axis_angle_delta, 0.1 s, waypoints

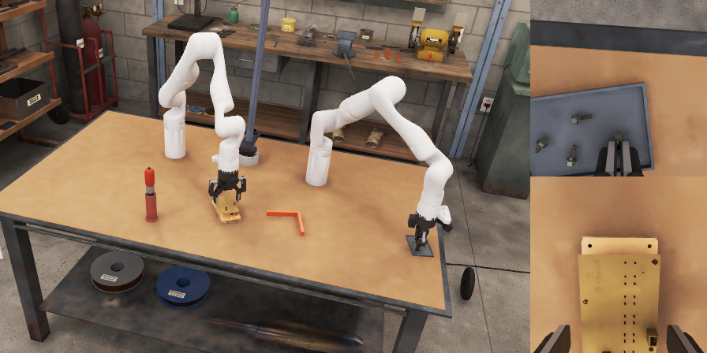R 424 32 65, -1 -1 -100, -56 83 0, 78. L 417 754 28, 0 0 -100, 100 6 0, 3. Camera 1915 461 1125, -84 -16 -52, -23 97 8

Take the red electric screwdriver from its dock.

right position: 0.5 -0.9 2.8; rotation: -0.77 -0.38 -0.51 0.5
left position: -0.1 0.0 -0.1; rotation: 0.62 0.61 0.48 0.2; gripper: 0.2
